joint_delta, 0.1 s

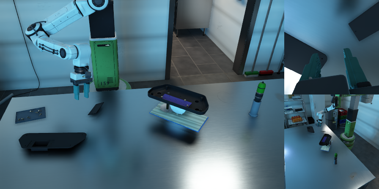R joints 90 65 -106 128 -132 87 6, 649 -115 137, 23 -10 -97, -55 81 -21, 43. Torso joints 490. Base. Camera 1738 36 844, -83 11 -55, 13 99 0

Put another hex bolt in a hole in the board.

R585494500463510466522503
